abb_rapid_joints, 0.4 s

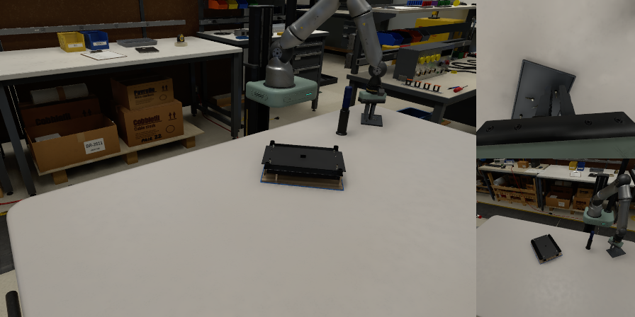R joints -26 38 2 117 -3 25 -118, 441 207 29, 0 0 -100, -53 -85 0, 12. Torso joints 497. Base. Camera 1293 -1176 576, -72 53 -46, 59 81 1
MoveAbsJ [-25.7,38.4,2.0,116.5,-3.1,25.1,-118.3], vmax, fine, tool0;
g_MoveTo 11.6;
Set_torso [497.0];
Set_base [0.0,0.0,0.0];

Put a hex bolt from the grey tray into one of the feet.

MoveAbsJ [-25.7,40.1,1.9,116.3,-3.3,23.5,-117.9], vmax, fine, tool0;
Set_base [0.0,-0.1,0.0];
